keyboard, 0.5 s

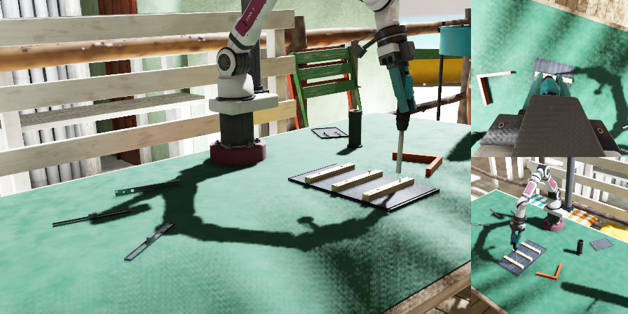R 369 195 1075, 18 94 -28, -71 -7 -70, 27. Camera 396, -1 26 96, 100 5 0

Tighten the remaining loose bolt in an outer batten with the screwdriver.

> d1 f6 w1 i2 q1 l3 x27
